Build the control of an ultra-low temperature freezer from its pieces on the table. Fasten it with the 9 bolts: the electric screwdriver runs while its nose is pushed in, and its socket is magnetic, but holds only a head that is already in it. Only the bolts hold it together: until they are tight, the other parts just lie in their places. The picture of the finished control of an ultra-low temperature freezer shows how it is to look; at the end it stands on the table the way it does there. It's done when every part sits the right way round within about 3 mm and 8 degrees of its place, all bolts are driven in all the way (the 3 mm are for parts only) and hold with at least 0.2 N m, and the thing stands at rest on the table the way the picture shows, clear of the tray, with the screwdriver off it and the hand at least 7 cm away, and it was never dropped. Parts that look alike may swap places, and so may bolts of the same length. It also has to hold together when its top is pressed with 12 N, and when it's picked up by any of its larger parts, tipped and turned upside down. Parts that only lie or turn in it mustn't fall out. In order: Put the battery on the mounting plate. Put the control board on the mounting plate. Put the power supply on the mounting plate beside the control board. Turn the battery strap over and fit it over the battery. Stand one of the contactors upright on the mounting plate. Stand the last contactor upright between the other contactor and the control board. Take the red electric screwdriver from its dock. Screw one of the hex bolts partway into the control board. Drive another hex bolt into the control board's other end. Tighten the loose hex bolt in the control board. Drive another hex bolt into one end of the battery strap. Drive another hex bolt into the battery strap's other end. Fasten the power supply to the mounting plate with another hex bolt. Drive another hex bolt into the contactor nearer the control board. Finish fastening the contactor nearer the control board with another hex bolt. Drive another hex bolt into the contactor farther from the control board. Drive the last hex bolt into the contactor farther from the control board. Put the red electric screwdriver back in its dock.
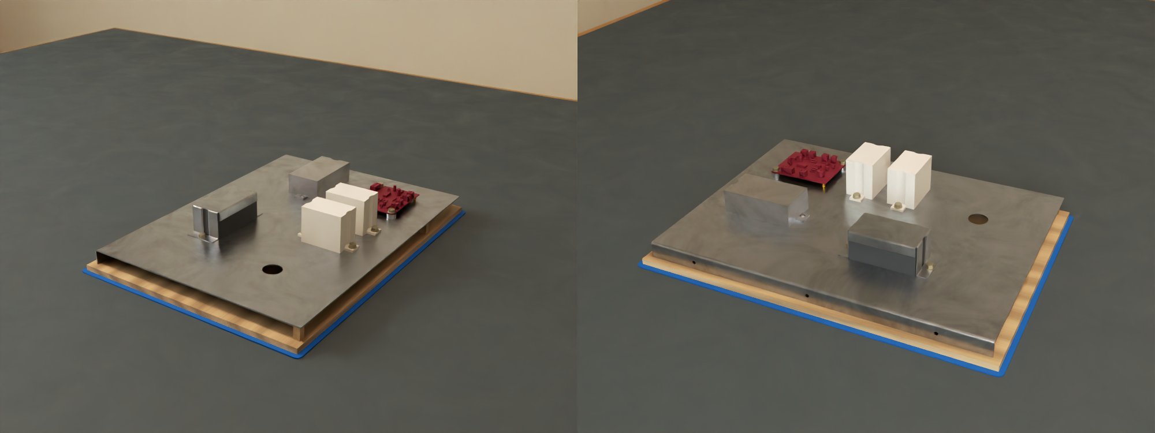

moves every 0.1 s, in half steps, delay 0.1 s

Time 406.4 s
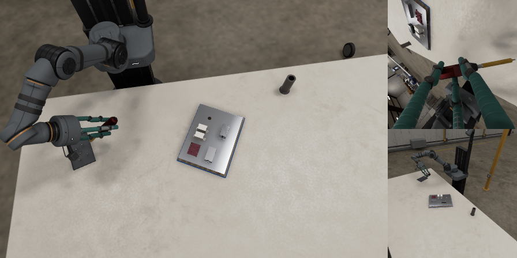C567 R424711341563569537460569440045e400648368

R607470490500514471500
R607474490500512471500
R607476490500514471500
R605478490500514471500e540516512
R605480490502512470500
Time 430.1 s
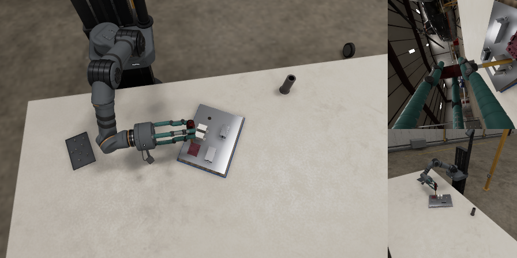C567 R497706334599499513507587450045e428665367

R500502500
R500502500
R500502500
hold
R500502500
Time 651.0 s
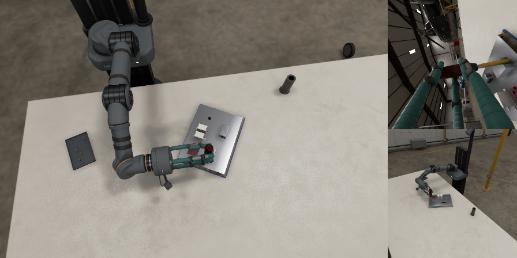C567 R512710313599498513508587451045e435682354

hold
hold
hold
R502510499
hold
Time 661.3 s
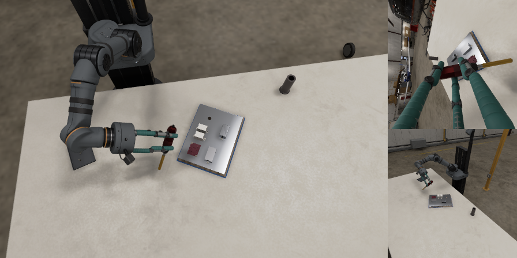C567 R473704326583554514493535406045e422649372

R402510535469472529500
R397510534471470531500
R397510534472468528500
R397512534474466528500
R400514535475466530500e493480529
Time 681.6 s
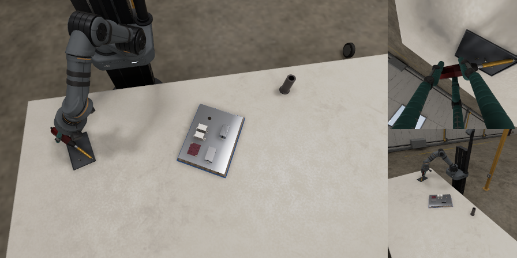C567 R366732342443582501582557499045e422638389

R504500499
R505500497
R505500495
R505500497
R503500497
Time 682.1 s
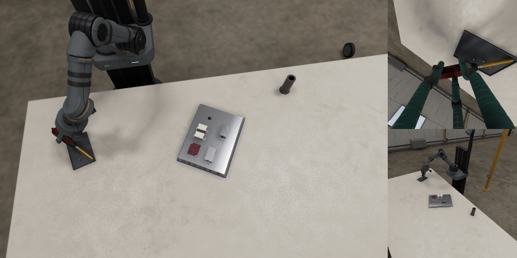C567 R367732341444583501583556498045e422639388

R504498499502502499500
R502498499509506495500
R502498499516510490500
R501498498519512487500
R502500499516512490500
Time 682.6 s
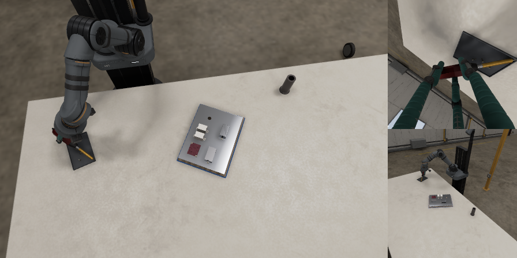C567 R367732341447584508585553498045e420640384

R502500499509506495500
R502500499502502499500
hold
hold
hold
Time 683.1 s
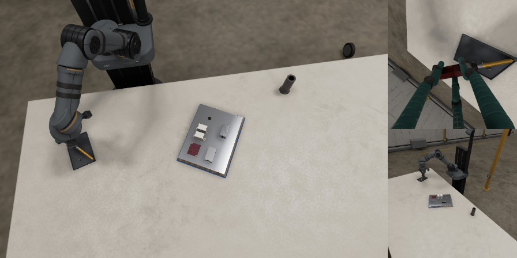C567 R368732341453586517587549498045e417641379

hold
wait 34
R498500501
R496498501
R495494503
R495490503
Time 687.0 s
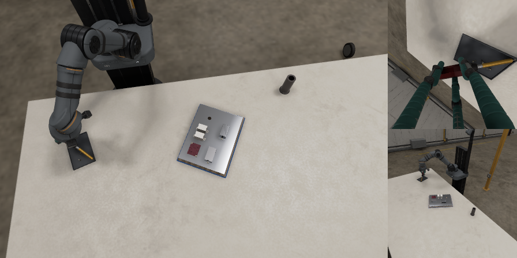C567 R367732341453586517587549498045e417641379

R499478502
R502464501498502499500
R513460501494512491500
R525464501491522484500
R546466500488532478500
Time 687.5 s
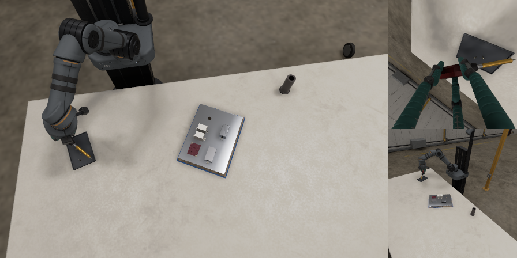C567 R370723342459590518590543489045e416638382

R565466501487542475500
R581466501488548470500
R589470501489550468500
R593472500493550467500
R598474501497552468500
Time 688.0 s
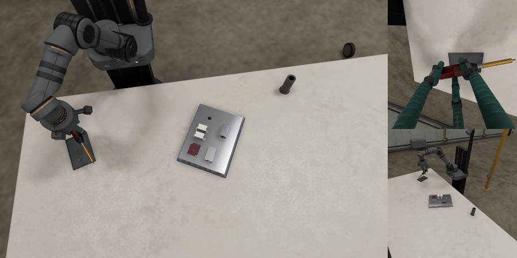C567 R390715342492598519584517448045e414635384

R599476500501552466500e498506499
R604476501505552465500
R604478503510550466500
R604480501512550468500
R604482501516550469500
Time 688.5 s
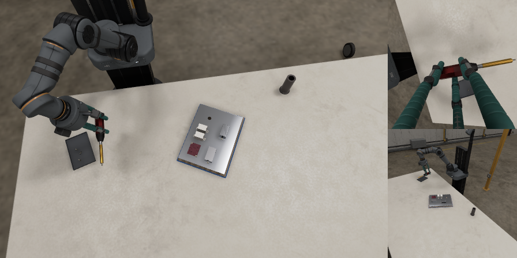C567 R415710342527594519557501418045e414635384

R604480501520548468500
R602482502524546467500
R601482504526544466500
R601484504529542467500
R604484501531540469500
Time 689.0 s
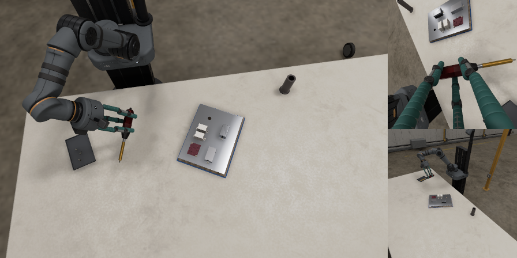C567 R442705343561577519518509402045e415637384

R601484500535536468500
R599486500537534467500
R596488501541532468500e519526495
R596488501543530468500
R594488502543526468500
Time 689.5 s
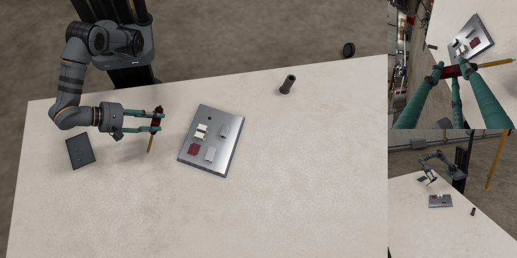C567 R472701343587545517494545411045e421643382

R590490503545522467500
R585494502547518467500
R581496501547516469500
R568498500544512472500
R550500501539508475500
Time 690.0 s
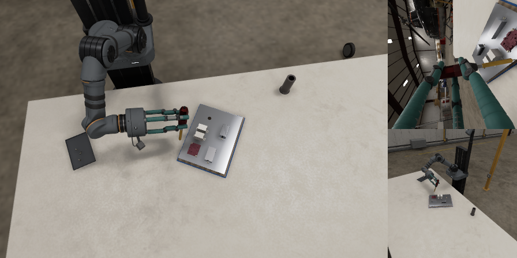C567 R493700343598511514500579438045e427652376

R534510501528504480500
R519520501518502489500
R509522502509500495500
R502520501
R500516500500500500500
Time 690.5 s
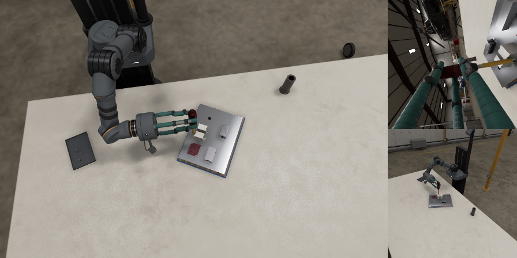C567 R499704343599499513508587451045e429660371

R498510501
R498504501
R500502500
hold
hold
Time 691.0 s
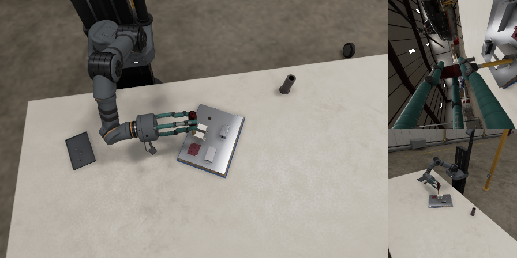C567 R498706343599499513507587451045e429661370

hold
hold
hold
hold
hold
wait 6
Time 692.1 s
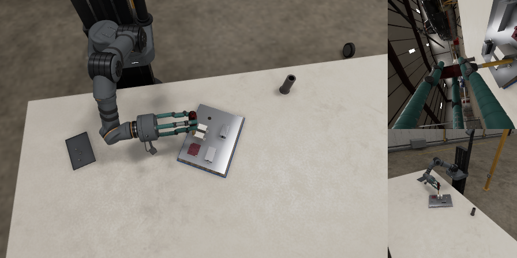C567 R499706343599499513507587451045e429661370

hold
hold
hold
hold
hold
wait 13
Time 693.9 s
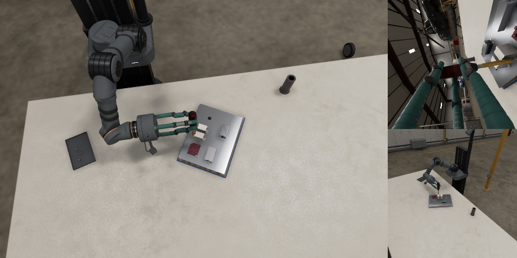C567 R499706343599499513507587451045e429661370

hold
hold
hold
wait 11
R502500499
R504502499
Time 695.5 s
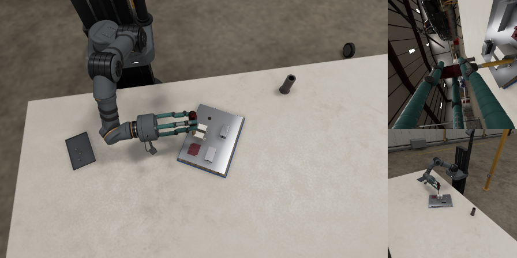C567 R499706343599499513507587451045e429661370

R504504499
R501504498e503510503
hold
R500500500
R500502500
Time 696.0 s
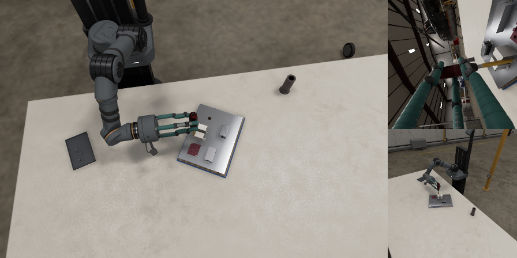C567 R499707342599499513507587451045e430662370

R500502500
R500502500
hold
R500502500
hold
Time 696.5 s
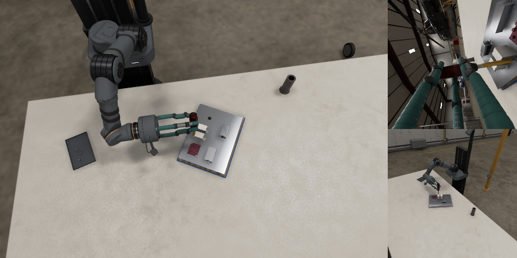C567 R499708342599499513507587451045e430663370

hold
R498500501
R498502501
R500502500
hold
R500500500
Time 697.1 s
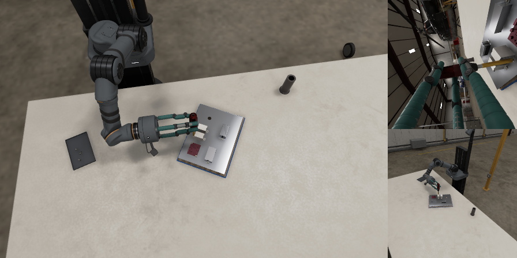C567 R499708342599499513507587451045e430663370

hold
hold
R501500502
hold
hold
R500500500
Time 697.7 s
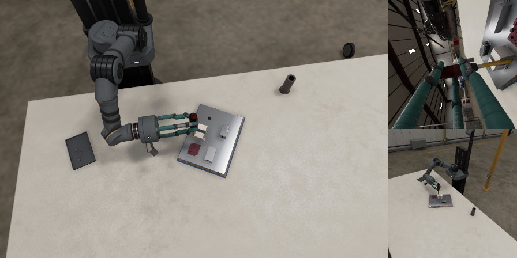C567 R499708342599499513507587451045e430663370

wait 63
R500504500
R500506500
R501508502
R501510502
R501510502
hold
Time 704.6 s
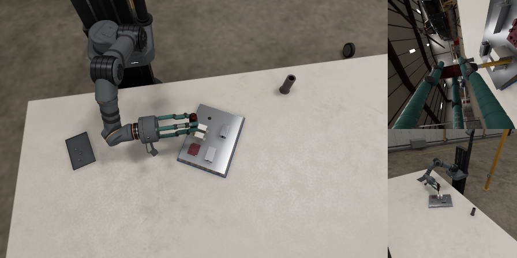C567 R499709342599498513508587451045e430664369

R502508501
hold
hold
hold
R502508501
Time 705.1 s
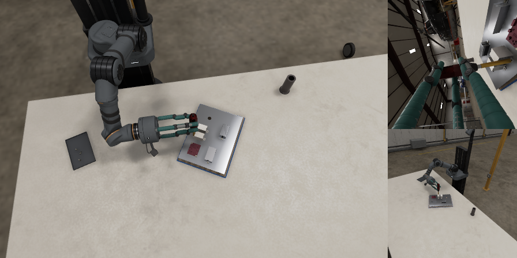C567 R499709342599498513508587451045e430664369

hold
hold
hold
R501508502
hold
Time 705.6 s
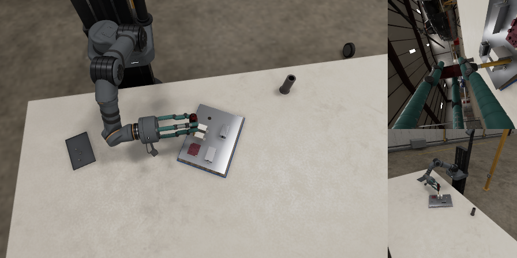C567 R499709342599498513508587451045e430664369

hold
hold
hold
R501508502
hold
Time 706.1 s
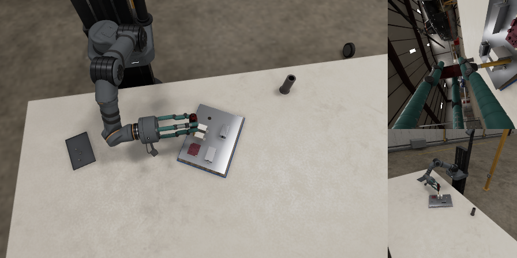C567 R499710342599498513508587451045e429665369

hold
hold
hold
hold
hold
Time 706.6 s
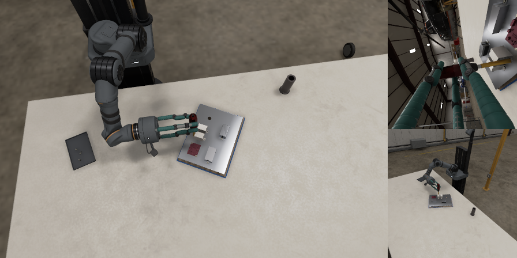C567 R499710342599498513508587451045e429665369

hold
R501508502
hold
hold
hold
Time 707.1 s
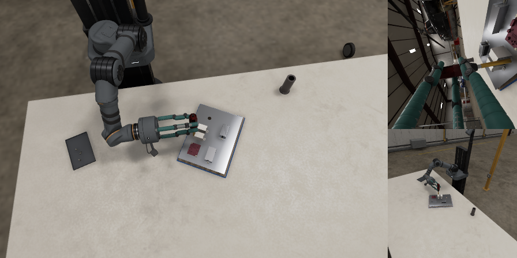C567 R499710342599498513508587451045e429665369

hold
R501508502
hold
hold
hold
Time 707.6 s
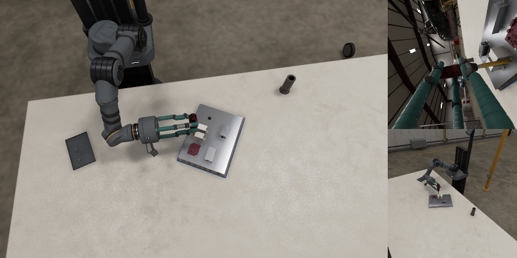C567 R499710342599498513508587451045e429665369

R501508502
hold
hold
R500508500
hold
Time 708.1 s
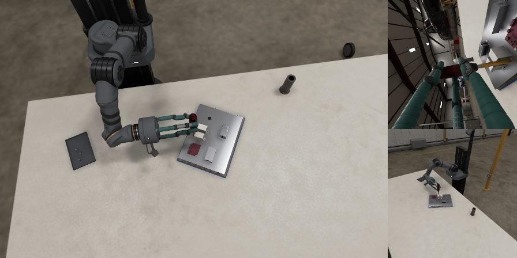C567 R499710342599498513508587451045e429665369

hold
hold
R501508502
hold
hold
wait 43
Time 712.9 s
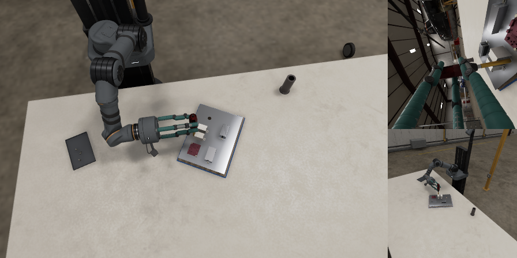C567 R499710342599498513508587451045e429665369

hold
hold
hold
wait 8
R501504502
R501500502
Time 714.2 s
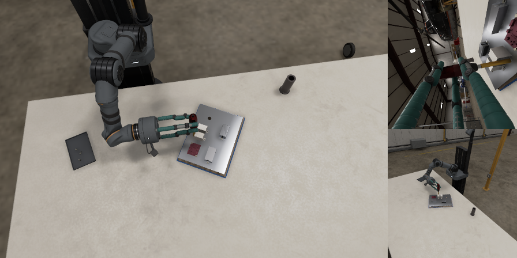C567 R499710342599498513508587451045e429665369

R501496502
R501494502
R499492502
R496486501
R496478501
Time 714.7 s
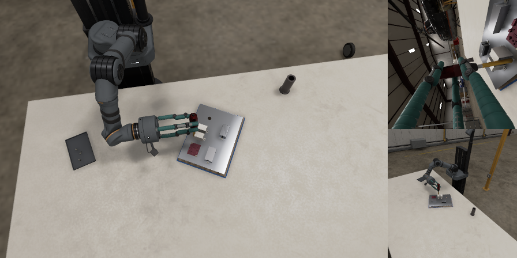C567 R499709343599499513508587450045e429663370

R496478501
R496472499498500499500
R493464498494500500500
R489474497483500507500
R484488494470498512500
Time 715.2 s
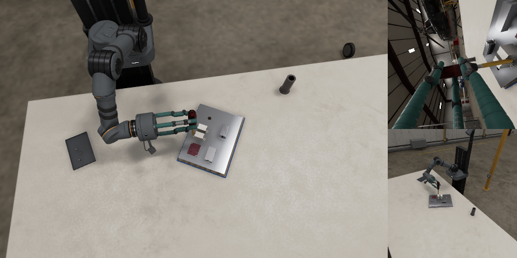C567 R498702343599500513507586449045e429659372

R475496490459498515500
R465500485449496520500
R455502485444492523500
R452502482444490523500
R449504481444486523500
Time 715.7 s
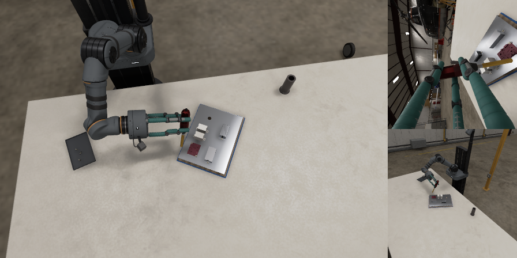C567 R490701340597521512497559420045e426650378

R447504479447482525500
R444504478447480525500
R445506480449478524500
R443506480449476524500
R440506479451472526500
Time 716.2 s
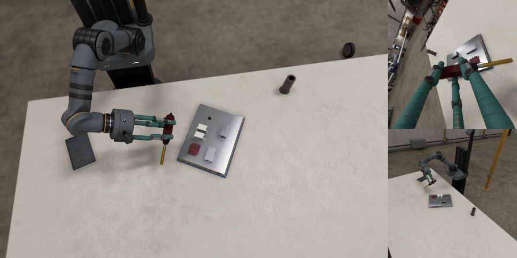C567 R476703334587549510505513401045e423645380

R438506477451470526500e497494503
R440506479455468525500
R439508481455466527500
R436510478458464528500
R436506476462460529500
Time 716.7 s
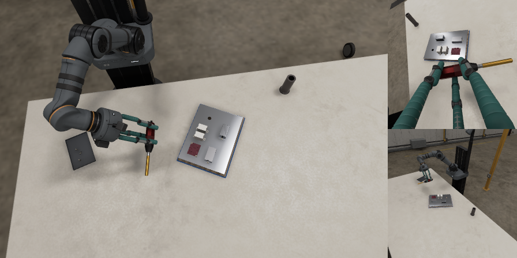C567 R457705328567574505538471412045e421642381

R436506476462458529500
R437506475464458528500
R438506477469456529500
R436506478471454531500
R433508475471452531500
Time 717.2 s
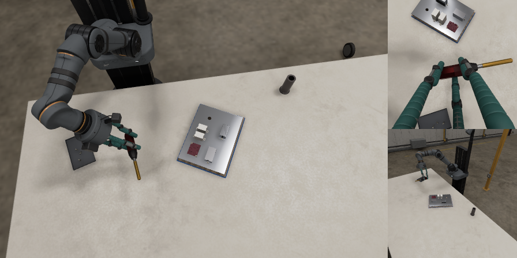C567 R440707321543590502577464447045e420640378

R434508476475452532500
R434510476480452532500
R436510478482452532500e503506495
R436510478484450531500
R437506480488448532500
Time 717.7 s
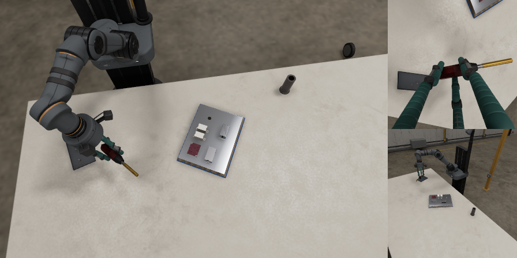C567 R423710315516599496599484494045e420641376

R434506478491448536500
R436510476493450535500
R436510478495450536500
R436508478499450535500
R438508479503450534500
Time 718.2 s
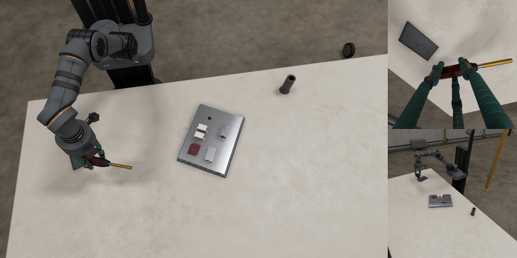C567 R405713309486599490590517541045e422641375

R438510477506450536500
R440510479508450537500
R443512480510452539500
R443512480515454540500
R443514480517454539500
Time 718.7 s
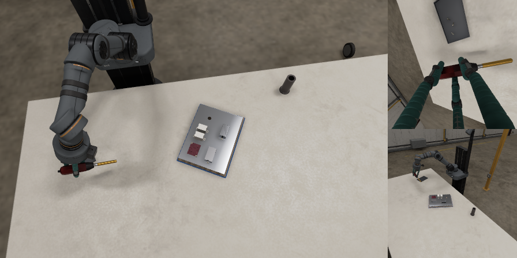C567 R389716303459590485552536577045e424643372

R443514480519456538500
R446516484523458539500
R450518482525460541500
R457522485525464539500
R466522489524468535500
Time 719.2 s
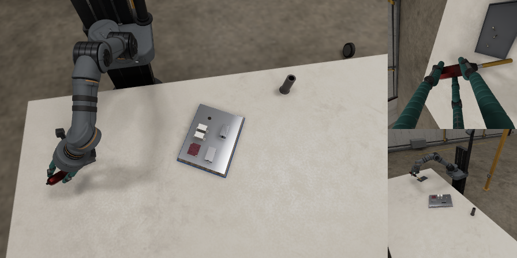C567 R374721298435574481504528596045e425649367

R476522494520476528500
R484524496516484521500e509532487
R491524498
R498520501503498503500
R501514502
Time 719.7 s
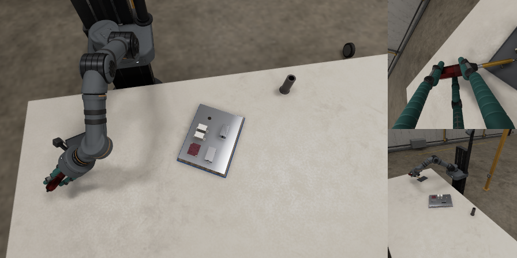C567 R369727296425563479484513598045e427655364

R501510502
hold
R500500500
hold
hold
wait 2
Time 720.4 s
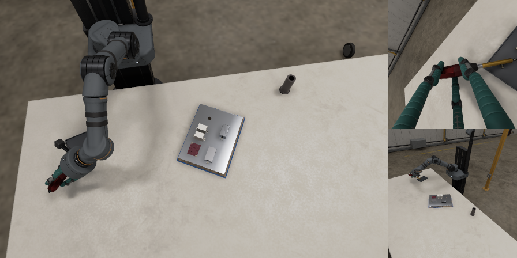C567 R369729296425563479483512598045e427656364

hold
hold
hold
hold
hold
R501500502
hold
hold
R500498500
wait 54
R501500502
R501502504
R501502504
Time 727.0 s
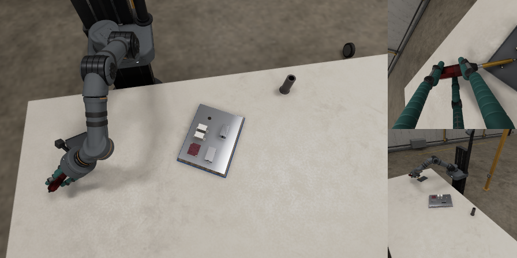C567 R369730296425563479483512598045e427656364

R503502503
hold
R501502504
R501500504
R502500506
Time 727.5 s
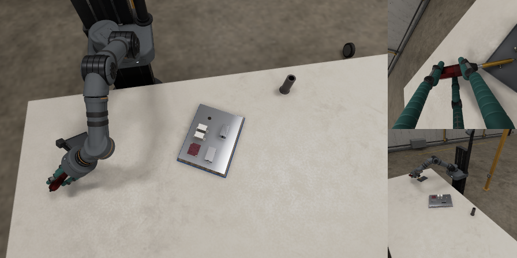C567 R370730297425563479483512598045e427656364

R501498510498500501500
R501498512
R500500516
R501500518
R500500523
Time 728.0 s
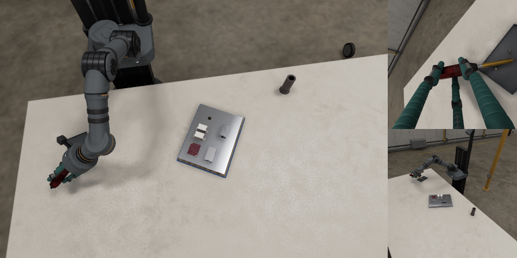C567 R370730300425563479483512598045e427654366

R500500525
R503500528
R503500528
R503500526
R501500527
